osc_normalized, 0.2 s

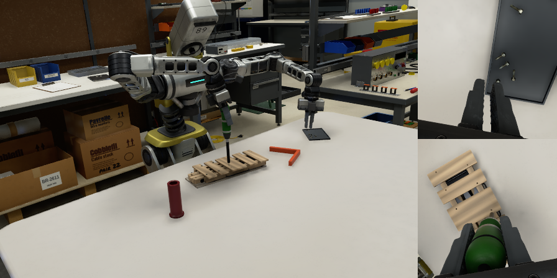R 391 -86 983, 12 24 -96, 91 -42 1, 31. L 346 442 820, 0 -13 -99, 71 70 -9, 10. Base. Camera 1396 -961 1398, -74 58 -34, 63 77 -7

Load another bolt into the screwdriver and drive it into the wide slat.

[0.000, 0.000, 0.000, 0.000, 0.000, 0.000, 0.62, 0.017, 0.060, -0.061, 0.043, -0.095, -0.088, 0.82, 0.000, 0.000, 0.000]
